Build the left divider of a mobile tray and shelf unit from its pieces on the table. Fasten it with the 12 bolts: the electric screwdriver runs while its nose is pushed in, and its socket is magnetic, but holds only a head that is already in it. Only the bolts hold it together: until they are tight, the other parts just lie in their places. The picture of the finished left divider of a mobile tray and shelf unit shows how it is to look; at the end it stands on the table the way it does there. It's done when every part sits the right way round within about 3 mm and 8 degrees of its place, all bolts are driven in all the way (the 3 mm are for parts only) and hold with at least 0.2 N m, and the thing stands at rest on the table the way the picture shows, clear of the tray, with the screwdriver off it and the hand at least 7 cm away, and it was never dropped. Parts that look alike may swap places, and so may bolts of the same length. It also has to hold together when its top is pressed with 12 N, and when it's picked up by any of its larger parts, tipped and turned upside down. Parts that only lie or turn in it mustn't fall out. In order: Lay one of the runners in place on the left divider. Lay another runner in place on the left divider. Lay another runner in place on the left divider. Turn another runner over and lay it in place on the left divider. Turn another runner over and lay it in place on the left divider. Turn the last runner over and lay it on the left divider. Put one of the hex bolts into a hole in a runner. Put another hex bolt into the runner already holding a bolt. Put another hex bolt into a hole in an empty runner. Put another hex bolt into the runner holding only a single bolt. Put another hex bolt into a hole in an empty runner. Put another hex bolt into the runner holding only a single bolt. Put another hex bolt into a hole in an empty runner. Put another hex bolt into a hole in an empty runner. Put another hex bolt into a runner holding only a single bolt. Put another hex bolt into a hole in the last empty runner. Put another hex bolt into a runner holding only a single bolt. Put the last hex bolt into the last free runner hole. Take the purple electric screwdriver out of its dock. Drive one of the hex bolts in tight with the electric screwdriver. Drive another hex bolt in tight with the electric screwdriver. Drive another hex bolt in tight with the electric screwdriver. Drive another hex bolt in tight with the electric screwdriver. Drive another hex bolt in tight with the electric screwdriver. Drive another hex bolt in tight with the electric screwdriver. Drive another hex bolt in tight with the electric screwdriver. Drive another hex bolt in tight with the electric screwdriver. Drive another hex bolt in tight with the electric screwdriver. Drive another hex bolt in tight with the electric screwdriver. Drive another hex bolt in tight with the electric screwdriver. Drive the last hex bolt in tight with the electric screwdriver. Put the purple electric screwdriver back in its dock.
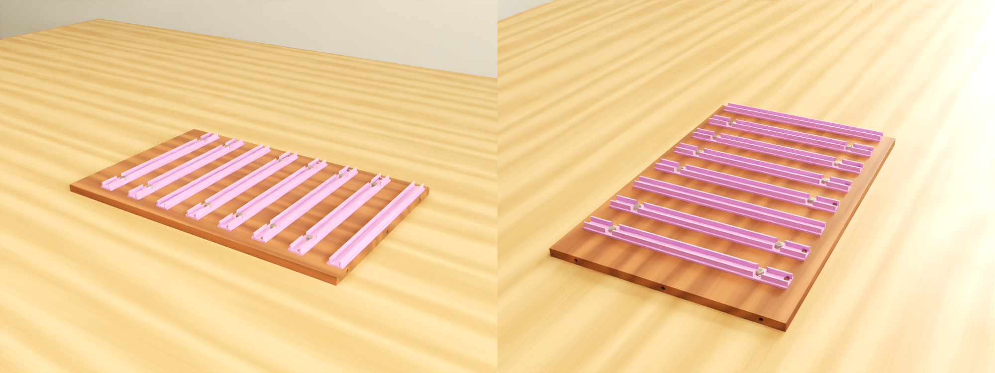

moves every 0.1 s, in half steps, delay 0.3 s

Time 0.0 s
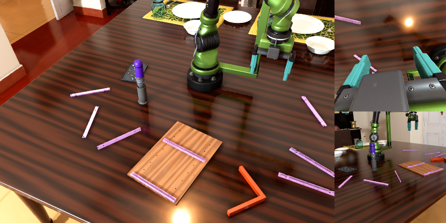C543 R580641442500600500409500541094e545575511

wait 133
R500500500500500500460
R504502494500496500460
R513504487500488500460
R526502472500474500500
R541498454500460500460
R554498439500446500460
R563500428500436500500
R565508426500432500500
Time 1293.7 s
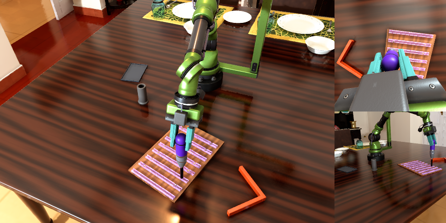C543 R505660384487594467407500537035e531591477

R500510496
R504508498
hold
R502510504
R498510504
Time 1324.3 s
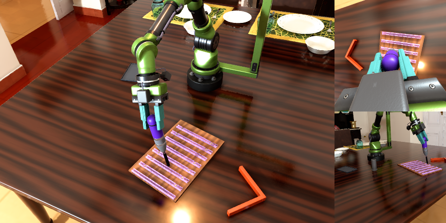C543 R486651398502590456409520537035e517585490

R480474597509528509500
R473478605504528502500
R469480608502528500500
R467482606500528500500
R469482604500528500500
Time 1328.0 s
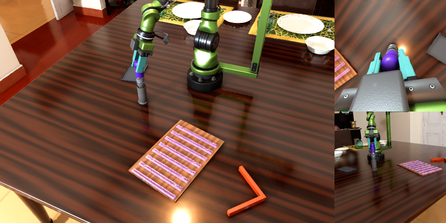C543 R464662489468594485456500590039e542575536

hold
R502498502
R504494502
R512486505
R520478507
R531470514
R545468523
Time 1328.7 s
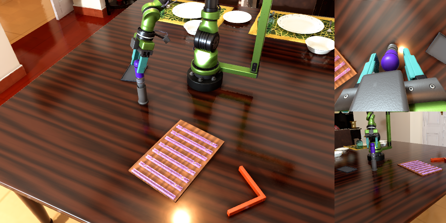C543 R465661490468594485456499590054e542575537

R558470530
R570476534
R572480535e560544568
R568484532
R551490523
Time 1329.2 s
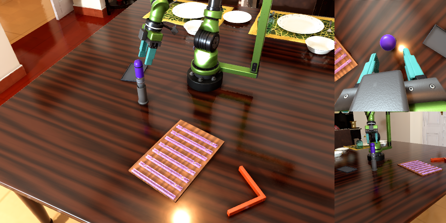C543 R475654494468594485456499590054e553579549

R529496516
R514498507
hold
hold
hold
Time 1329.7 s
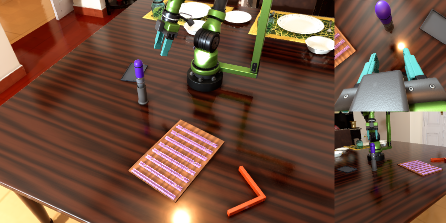C543 R489650502468593485456499590054e565589562

hold
hold
hold
hold
hold
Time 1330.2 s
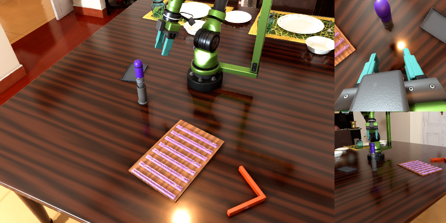C543 R490650502468594485456499590054e566589562

hold
hold
hold
hold
hold
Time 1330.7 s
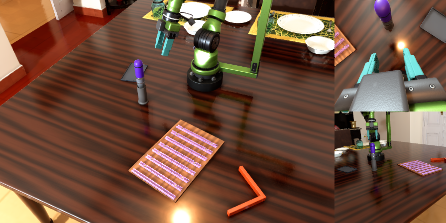C543 R490650502468594485456499590054e566589562

done
